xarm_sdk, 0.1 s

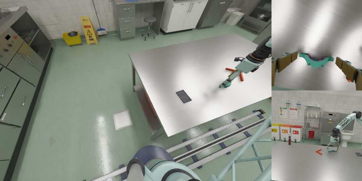R 960 -62 29, 1 0 -100, 97 -25 1, 166. Base. Head 38 56. Camera 37 254 666, 44 35 -83, 62 -79 0
arm.set_servo_cartesian([960.0, -62.4, 29.4, 179.6, 0.1, 75.6])
arm.set_gripper_position(804)
base.move(0.0, 0.0, 0.0)
head.move(38.1, 55.8)

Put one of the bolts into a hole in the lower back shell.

arm.set_servo_cartesian([959.2, -63.0, 51.4, 179.5, 0.2, 75.6])
base.move(-0.1, 0.1, 0.0)
